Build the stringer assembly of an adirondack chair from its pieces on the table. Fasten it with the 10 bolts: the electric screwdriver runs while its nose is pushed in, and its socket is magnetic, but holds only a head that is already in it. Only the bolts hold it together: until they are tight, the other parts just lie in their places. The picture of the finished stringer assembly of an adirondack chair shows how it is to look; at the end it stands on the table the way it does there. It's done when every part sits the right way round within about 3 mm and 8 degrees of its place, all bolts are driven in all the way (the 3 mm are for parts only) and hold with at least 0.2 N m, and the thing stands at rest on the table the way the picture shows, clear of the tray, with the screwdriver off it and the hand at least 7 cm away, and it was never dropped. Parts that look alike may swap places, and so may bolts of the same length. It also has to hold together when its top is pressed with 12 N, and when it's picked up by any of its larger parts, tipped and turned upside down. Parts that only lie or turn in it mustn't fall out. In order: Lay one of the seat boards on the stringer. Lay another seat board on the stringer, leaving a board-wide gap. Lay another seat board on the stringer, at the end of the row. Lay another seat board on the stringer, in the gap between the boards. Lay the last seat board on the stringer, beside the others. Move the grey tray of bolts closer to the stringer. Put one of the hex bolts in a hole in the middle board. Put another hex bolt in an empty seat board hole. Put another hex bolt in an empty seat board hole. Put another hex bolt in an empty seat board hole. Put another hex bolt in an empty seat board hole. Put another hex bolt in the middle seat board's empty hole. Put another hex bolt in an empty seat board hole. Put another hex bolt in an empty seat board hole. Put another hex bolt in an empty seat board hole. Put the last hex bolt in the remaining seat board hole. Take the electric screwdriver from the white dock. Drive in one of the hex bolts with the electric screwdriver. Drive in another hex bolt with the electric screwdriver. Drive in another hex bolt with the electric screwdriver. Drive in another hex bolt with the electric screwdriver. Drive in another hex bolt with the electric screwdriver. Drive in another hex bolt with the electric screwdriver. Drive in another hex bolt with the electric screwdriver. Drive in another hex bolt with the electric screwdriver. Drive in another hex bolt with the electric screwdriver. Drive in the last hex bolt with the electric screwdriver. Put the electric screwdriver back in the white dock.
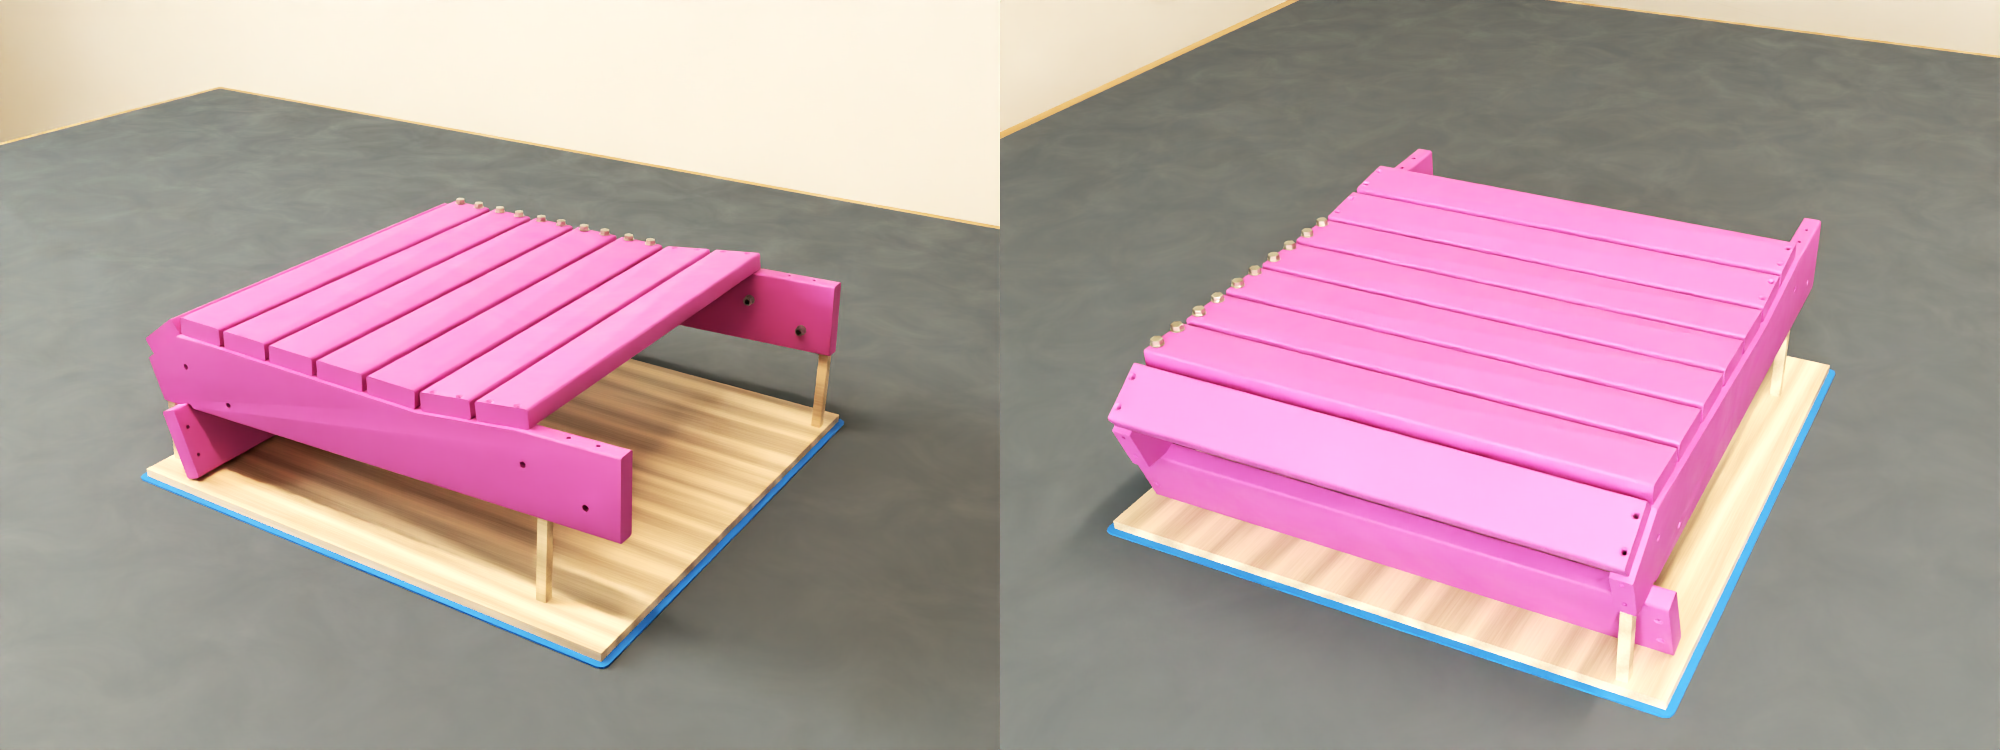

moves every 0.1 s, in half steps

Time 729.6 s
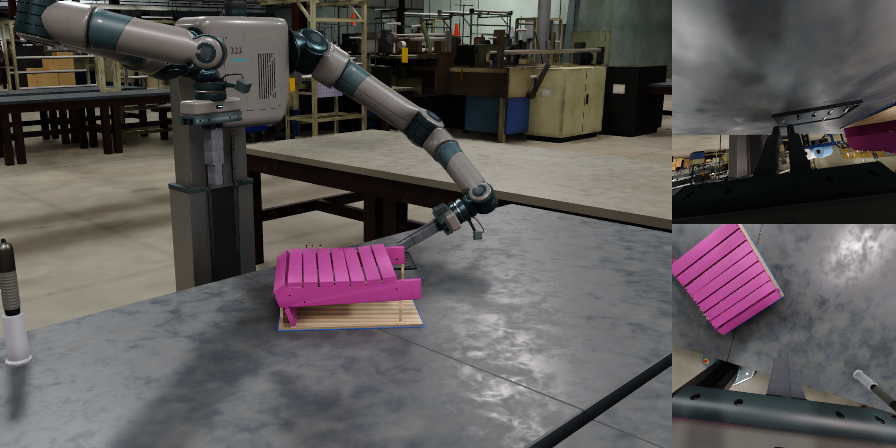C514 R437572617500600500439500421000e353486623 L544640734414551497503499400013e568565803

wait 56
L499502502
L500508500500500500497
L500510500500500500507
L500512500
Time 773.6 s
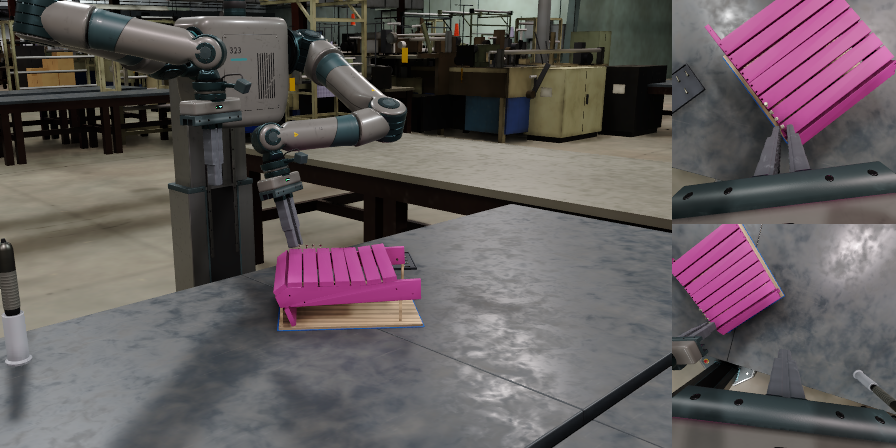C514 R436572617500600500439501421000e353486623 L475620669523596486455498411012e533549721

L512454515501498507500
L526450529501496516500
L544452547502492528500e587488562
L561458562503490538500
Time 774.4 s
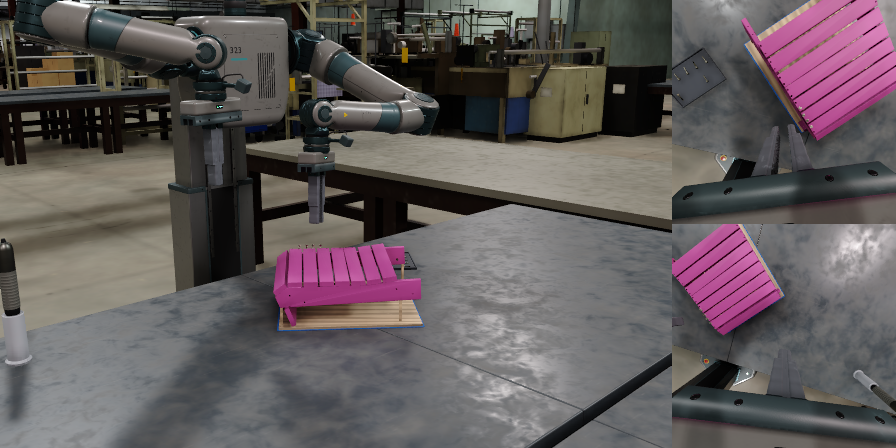C514 R437572617500600500439501421000e353486623 L489609684495599490464488407016e558548744

L577494586510488550500e590510667
L579502587512488551500
L579506587512488551500
L581510588512488551500
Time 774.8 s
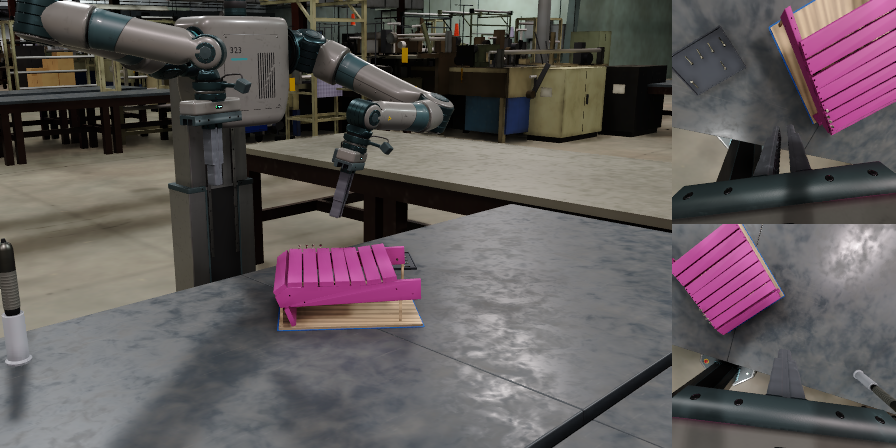C514 R436572617501600500439501421000e353486623 L500609697469595494473485405013e570549770

L582512591512490551500
L582518591515490550500
L582526591515490550500
L582534586516490548500
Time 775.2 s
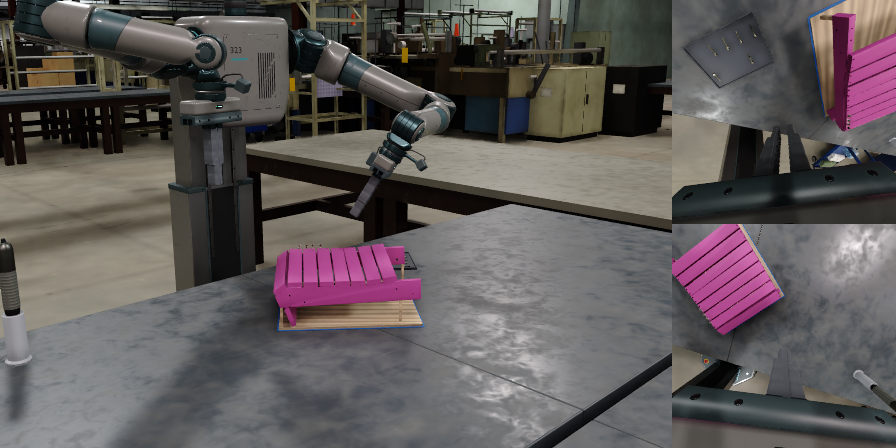C514 R436572617501600500439501421000e353486623 L513611710445584498483487402013e575551793

L579544587518492549500
L577554586519492547500
L574566584518494545500
L568576579517494542500
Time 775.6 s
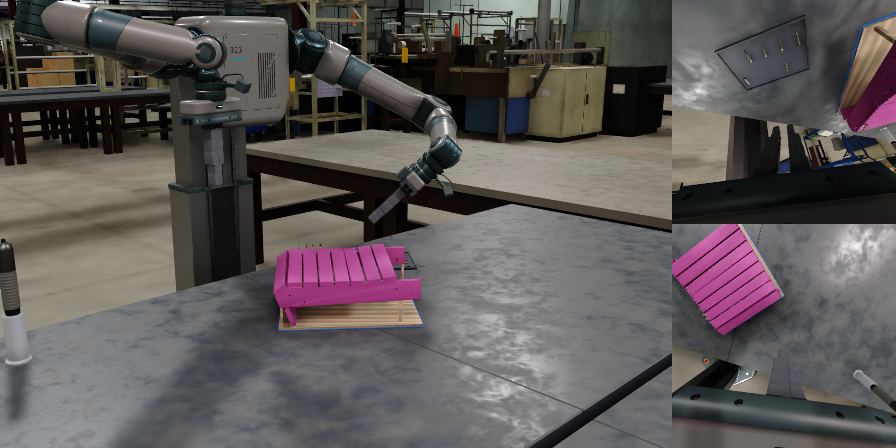C514 R437572617500600500439500421000e353486623 L525619723426567503490492401013e573555805

L554584570514496534500
L541588557512498529500
L528582539509500518500
L517572524505500512500
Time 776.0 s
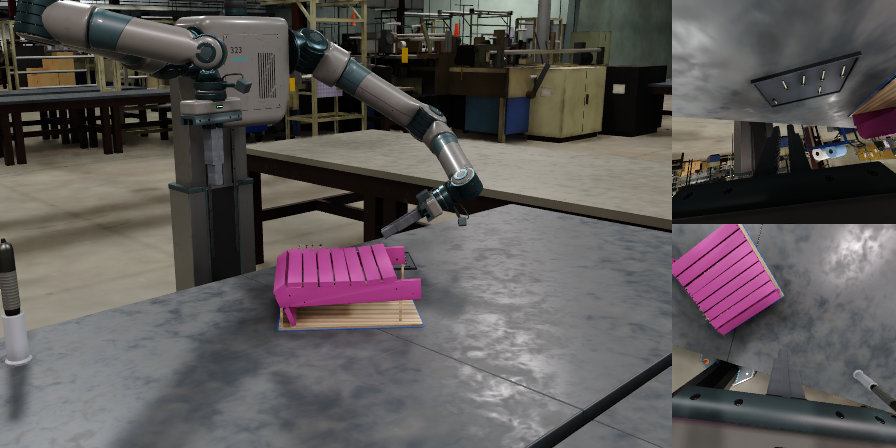C514 R437572618500600500439500421000e353486623 L533632732415552505493497400013e569562804

L509558513
L504542509502500501500
L501526507
hold
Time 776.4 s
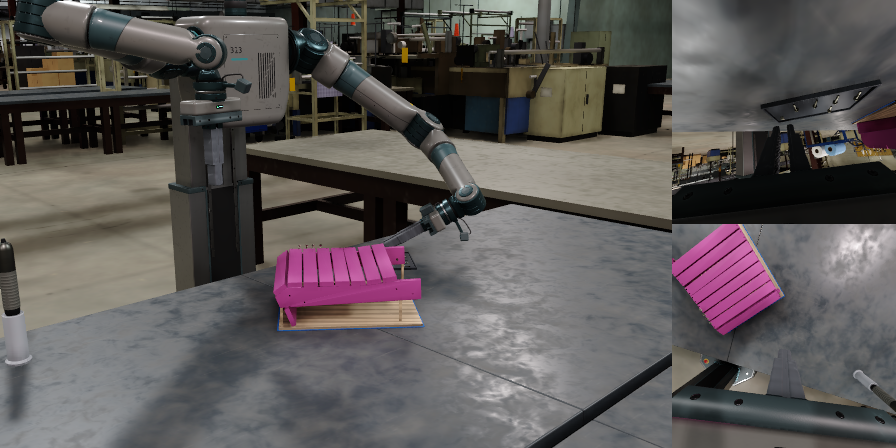C514 R437572617500600500439500421000e353486623 L534640734414550506493499400013e567566801

hold
hold
hold
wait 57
L498502499
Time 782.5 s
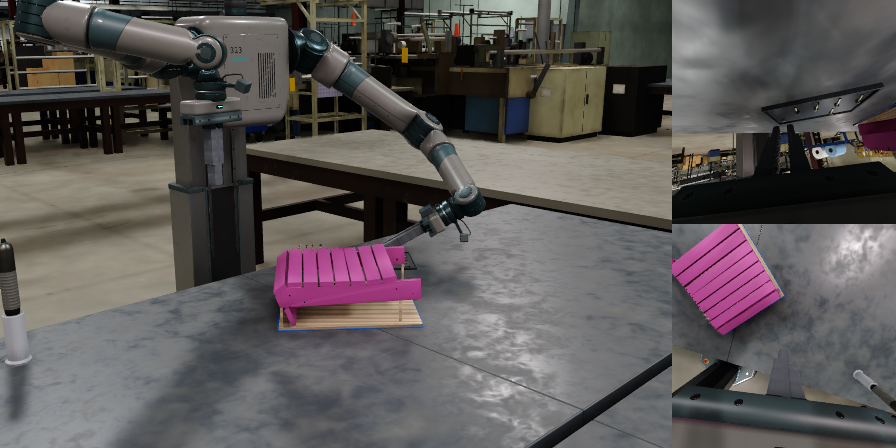C514 R437572617500600500439500421000e353486623 L534641734414550506493499400013e567566801

L498506499500500500497
L498508499500500500506
L497508501
L498506499
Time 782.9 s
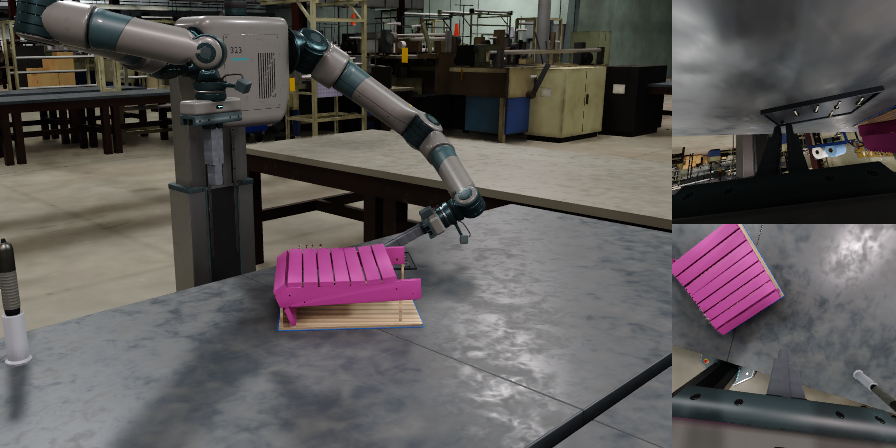C514 R437572617500600500439500421000e353486623 L534642734414550506493499400009e566567800

hold
L497500496
L497500496
hold
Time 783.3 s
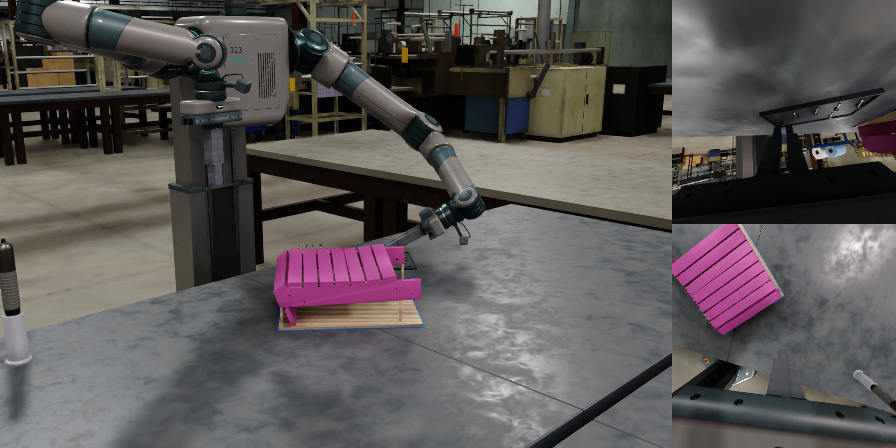C514 R437572617500600500439500421000e353486623 L534642733414550506493499400009e566567800

L500500500
L500502500
L501504503
hold
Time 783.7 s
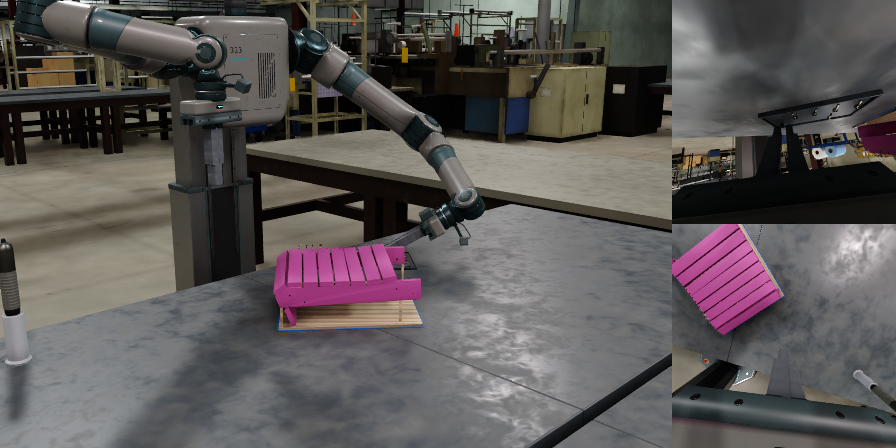C514 R437572617500600500439500421000e353486623 L534643733414550506493499400009e566567799

hold
L499500502
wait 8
L499498502500500500491
hold
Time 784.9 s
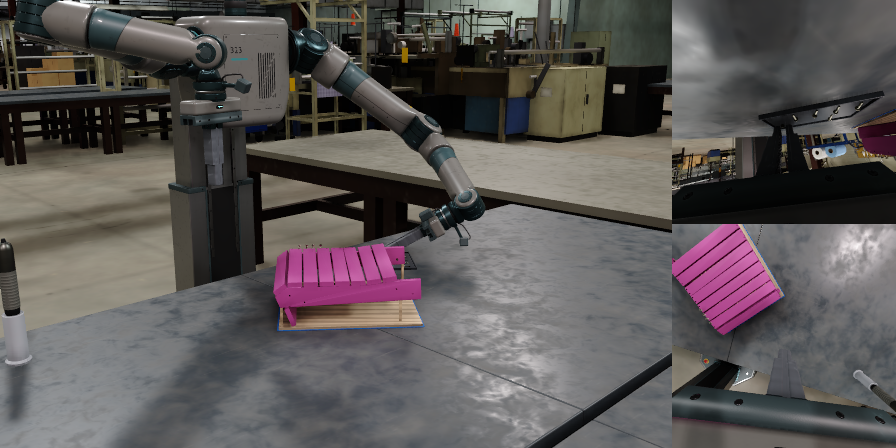C514 R437572617500600500439500421000e353486623 L534643733414550506493499400009e566568799

L499500502
hold
hold
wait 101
L499498502e505494494
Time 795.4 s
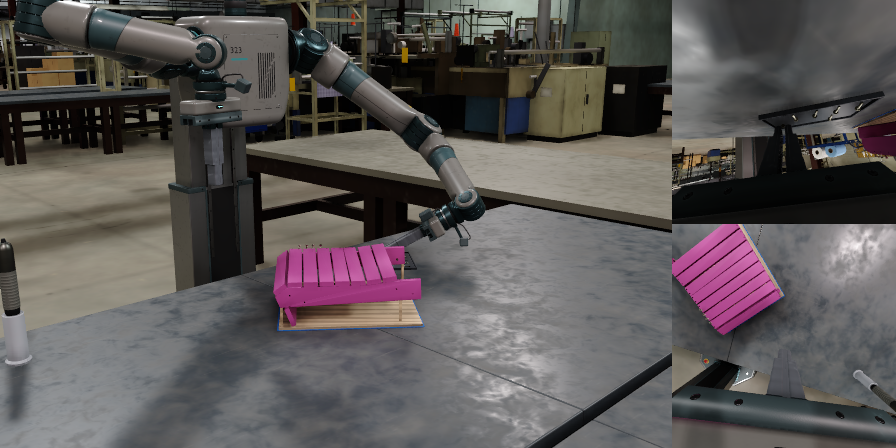C514 R437572617500600500439500421000e353486623 L534643733414550506493499400006e565568799

L499486502
L499468502
L496442500499500497500
L491422495496500494500
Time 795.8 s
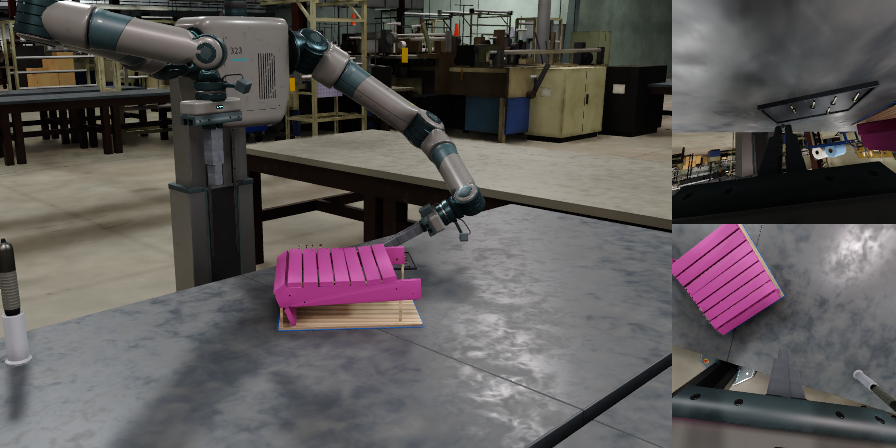C514 R437572617500600500439500421000e353486623 L533638733414551506493499400006e567565800

L477404479493502487500
L461394462490502479500
L443396444486504470500
L433404433484504465500
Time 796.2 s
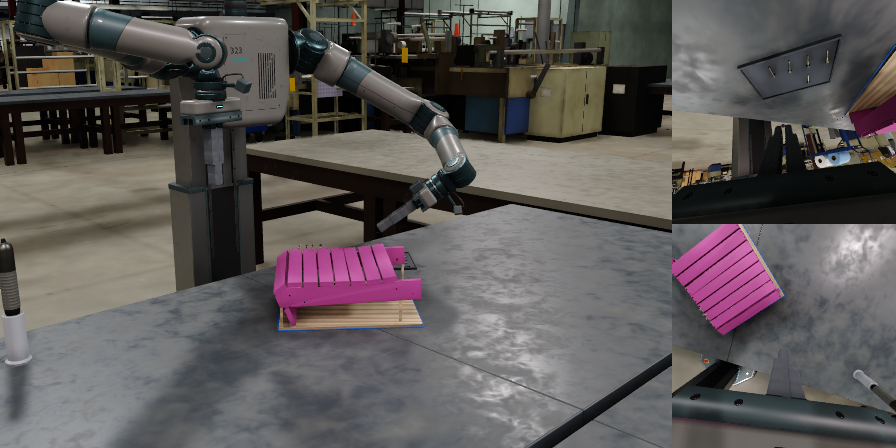C514 R437572618500600500439500421000e353486623 L528623727421561504491495401006e572558805

L424418428481504461500
L423430427481504459500
L418442427480506456500e514468437
L415450425481508454500
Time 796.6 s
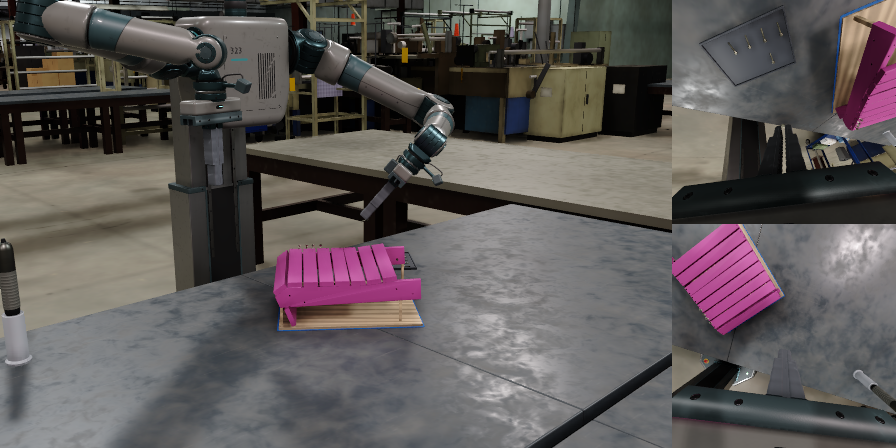C514 R437572617500600500439500421000e353486623 L516613715437578500486488402006e575553800

L413458420481508453500
L413466415483508453500
L413474415483508453500
L415482416484510452500
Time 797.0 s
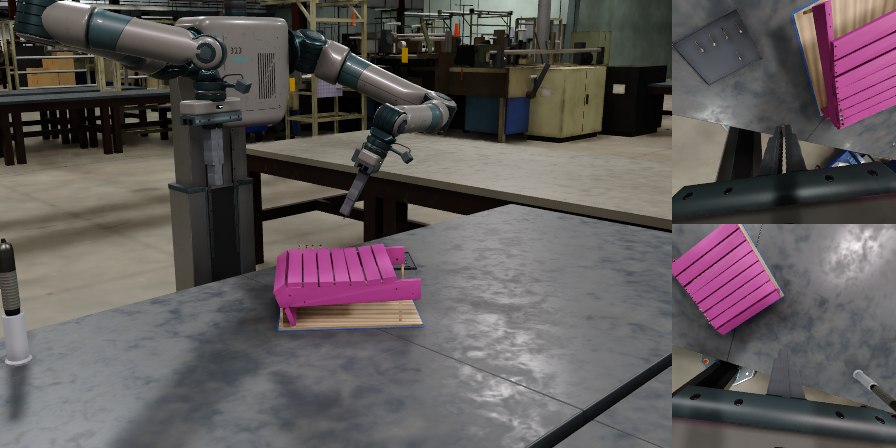C514 R437572617500600500439500421000e353486623 L503608702458591495478485404006e574550782

L415488416484510452500
L415494415485512450500
L417498416487512451500
L417500416488512449500
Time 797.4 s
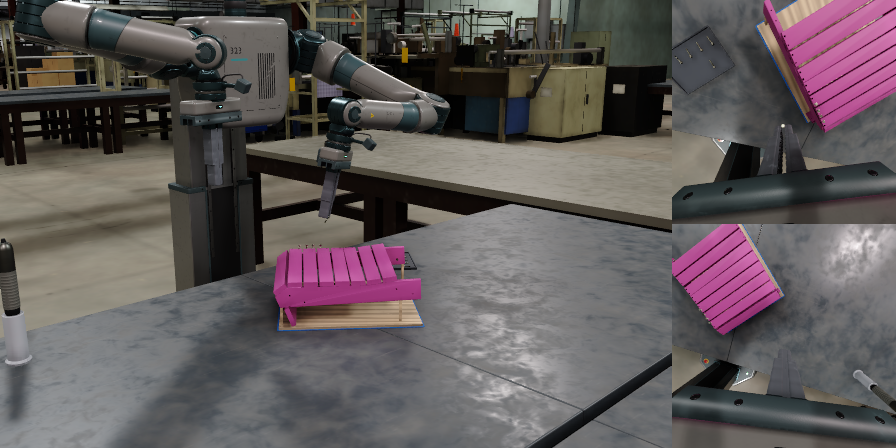C514 R436572617500600500439500421000e353486623 L490608689482598491468486406006e565549757

L419504416490510450500
L418508418491510451500e378476338
L423516425492510453500
L429524433492510458500
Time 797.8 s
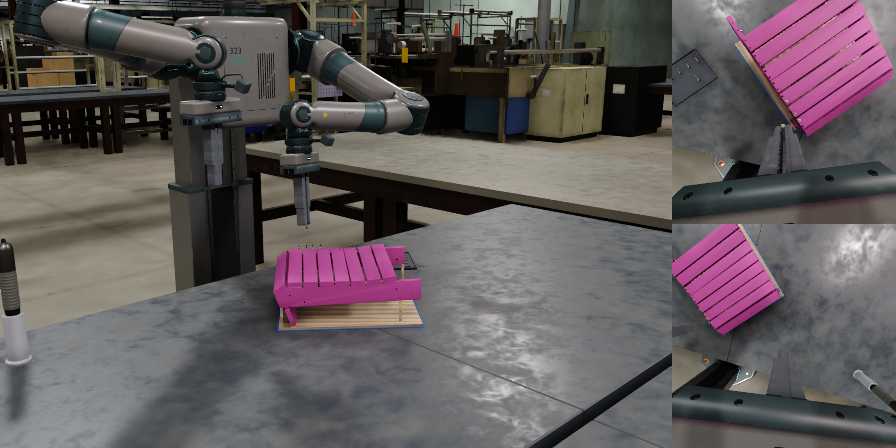C514 R436572617500600500439500421000e353486623 L478610676507599488460492409006e548546732

L440532445494508463500
L455534457495506470500
L470532471497504480500
L481528484
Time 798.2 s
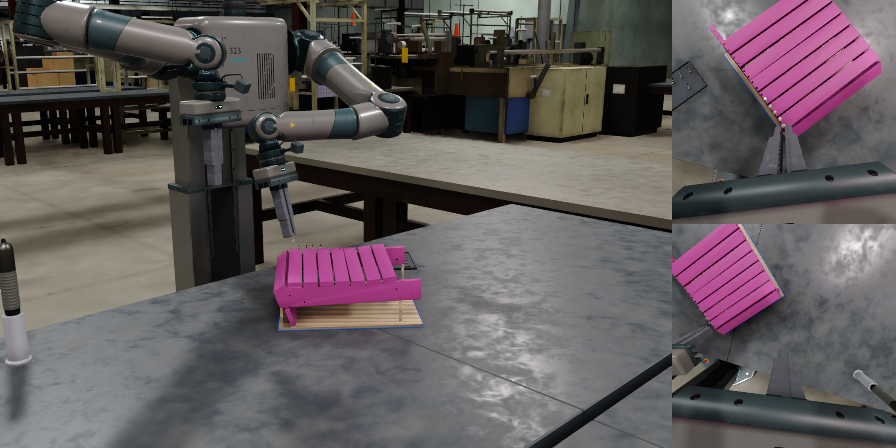C514 R436572617500600500439500421000e353486623 L471615669522596485456496410006e532546719

L492518494498502495500
hold
hold
hold
L499498502
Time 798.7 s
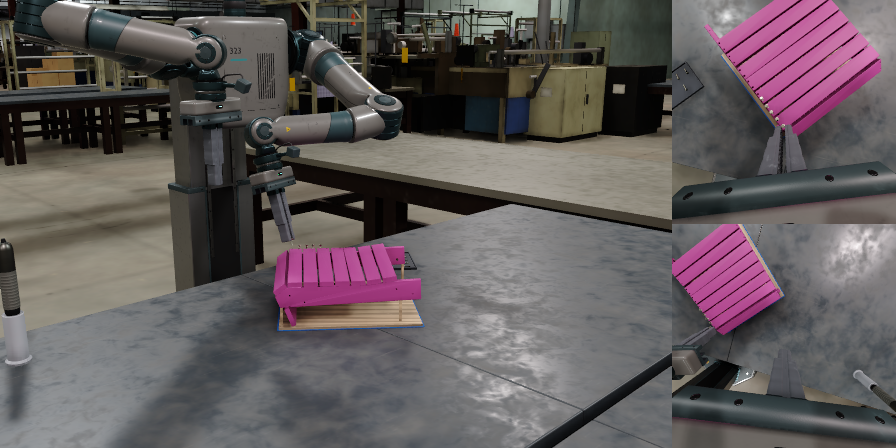C514 R436572617500600500439500421000e353486623 L470617669523596485455497411006e530547718

hold
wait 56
L501502503
L502506505
L504510506
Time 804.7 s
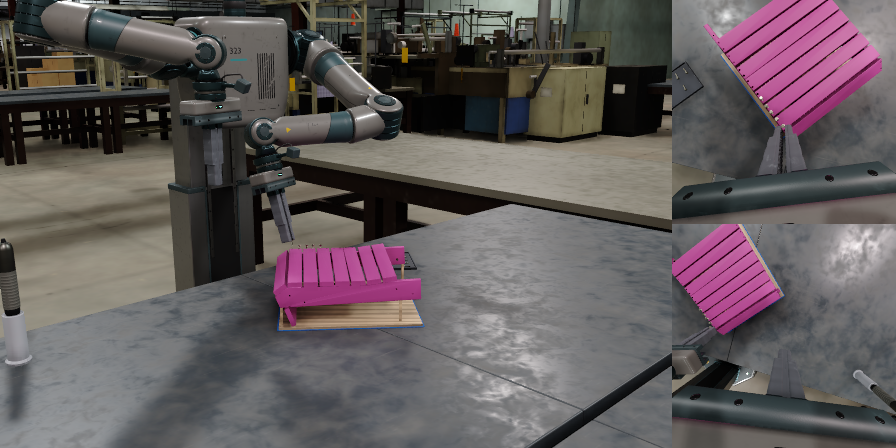C514 R436572617500600500439501421000e353486623 L470618669523596485455497411006e530547718

L504510506
L502508505
L500508504
L500506504
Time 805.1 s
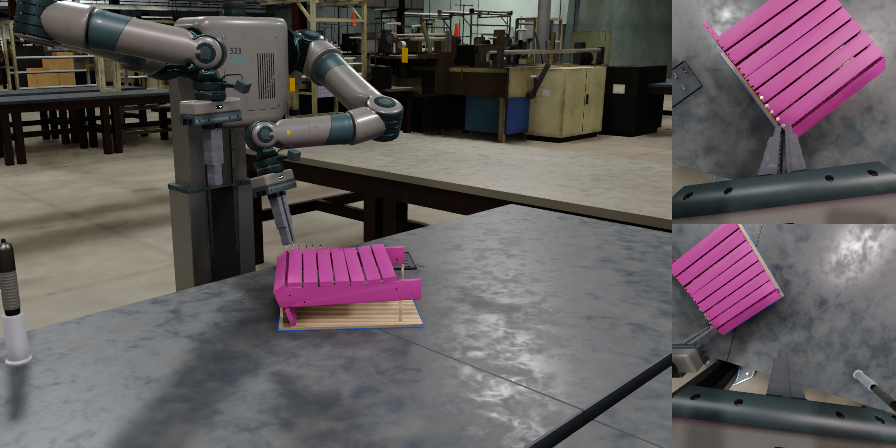C514 R436572617500600500439500421000e353486623 L471619669523596485455497411006e530548719

L499506506
L499506506
L498506504
hold
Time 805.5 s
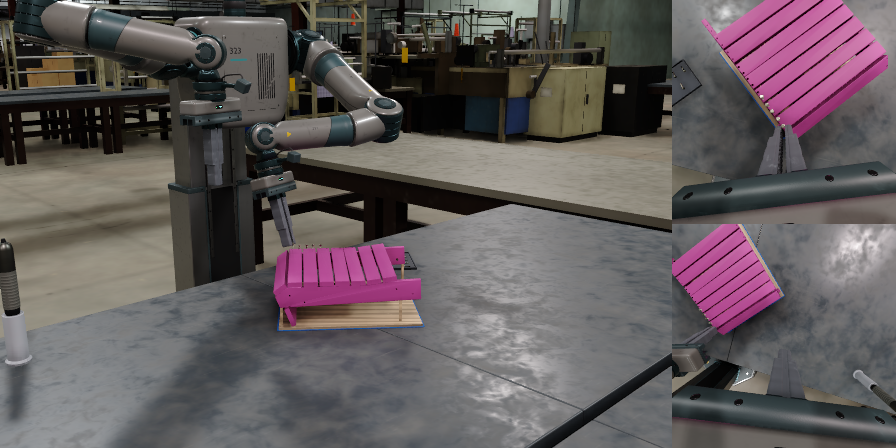C514 R436572617500600500439501421000e353486623 L471620669523596484455497411006e530549719

L499504502
hold
L501502503
hold
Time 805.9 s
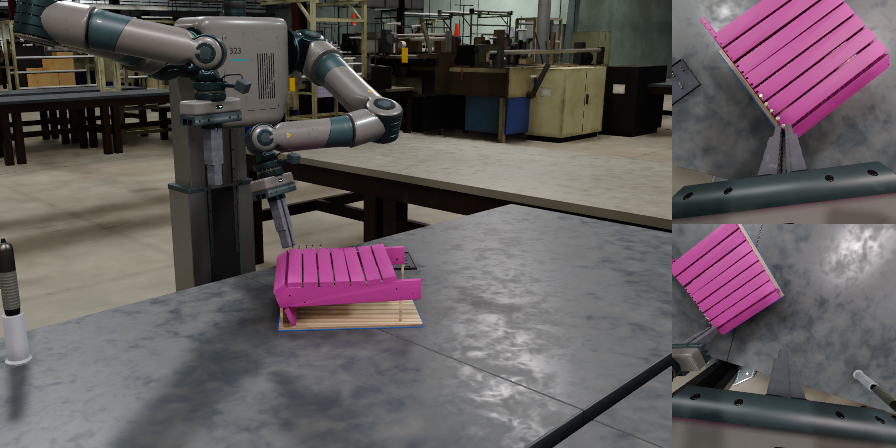C514 R436572617500600500439501421000e353486623 L471621669523596485455497411006e530549719

hold
hold
hold
hold
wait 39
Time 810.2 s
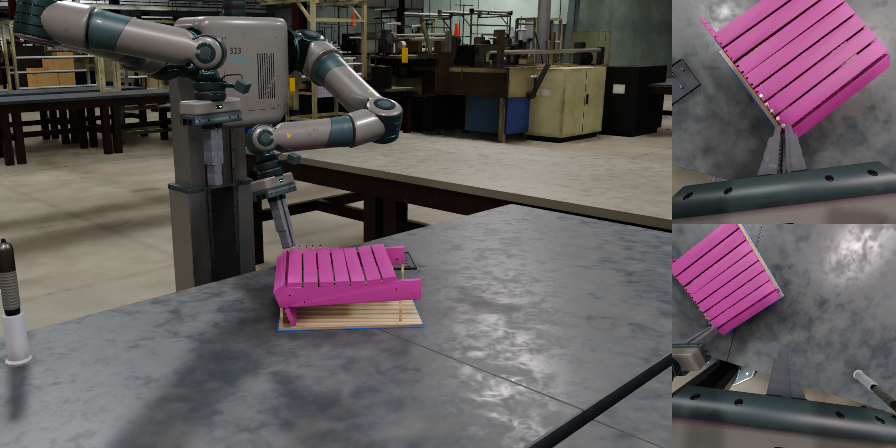C514 R436572617500600500439501421000e353486623 L471621669523596485455497411006e530549719

hold
hold
hold
hold
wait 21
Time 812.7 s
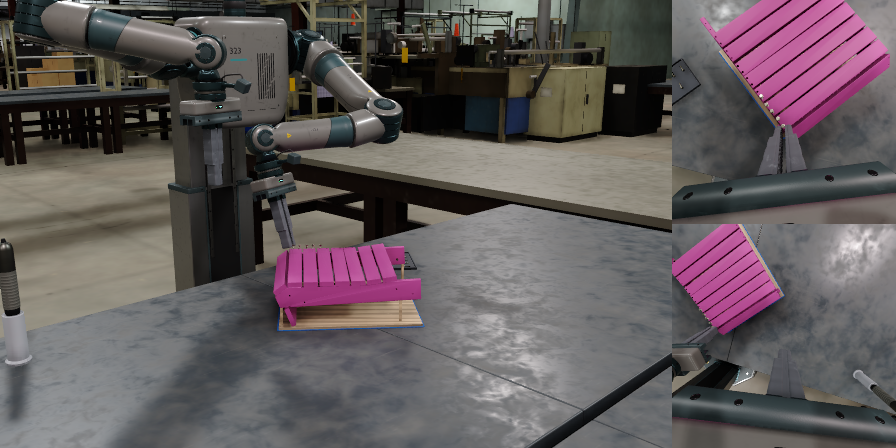C514 R436572617500600500439501421000e353486623 L471621669523596485455497411006e530549719

hold
hold
hold
hold
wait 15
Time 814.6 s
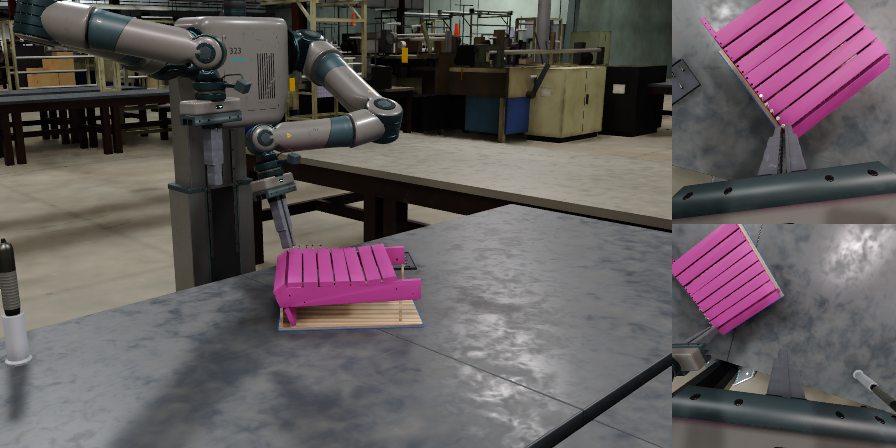C514 R436572617500600500439501421000e353486623 L471621669523596485455497411006e530549719

hold
hold
hold
hold
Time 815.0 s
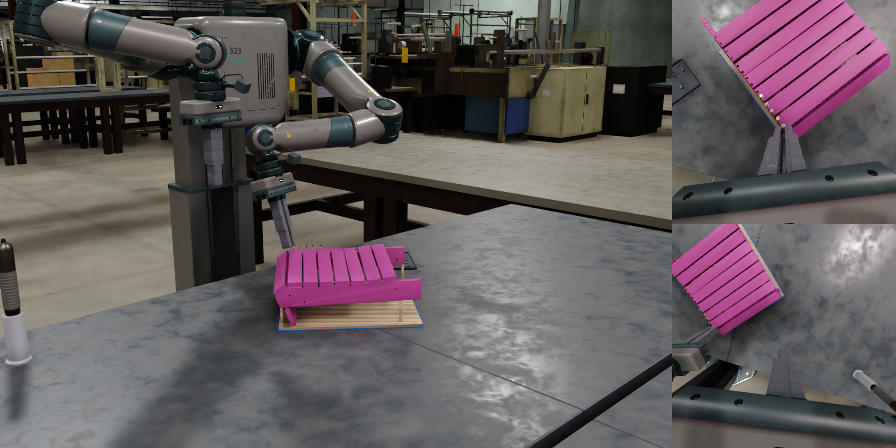C514 R436572617500600500439501421000e353486623 L471621669523596485455497411006e530549719

hold
hold
hold
hold
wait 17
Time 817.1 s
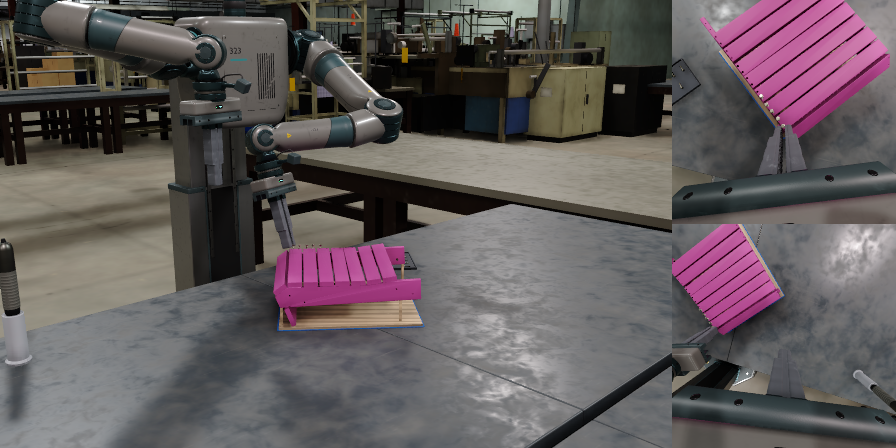C514 R436572617500600500439501421000e353486623 L471621669523596485455497411006e530549719

hold
hold
hold
hold
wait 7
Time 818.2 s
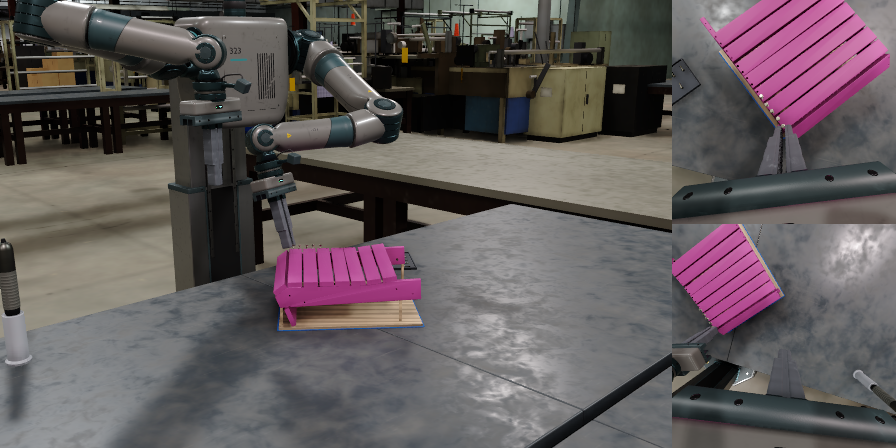C514 R436572617500600500439501421000e353486623 L471621669523596485455497411006e530549719

hold
hold
hold
hold
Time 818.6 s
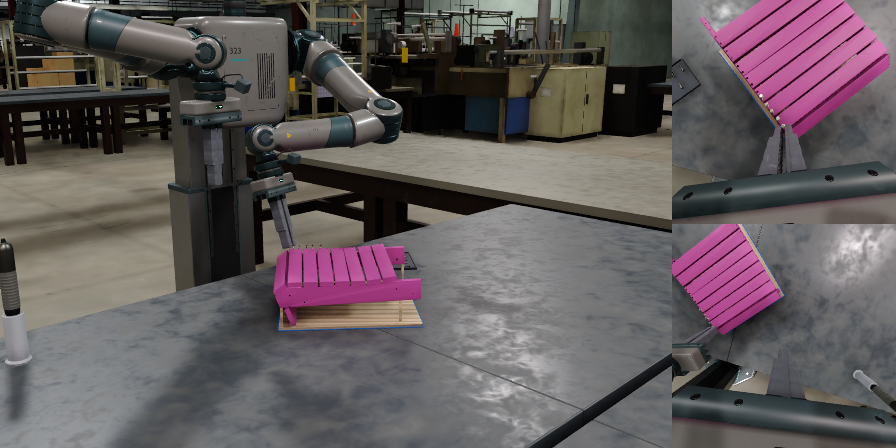C514 R436572617500600500439501421000e353486623 L471621669523596485455497411006e530549719

hold
hold
hold
hold
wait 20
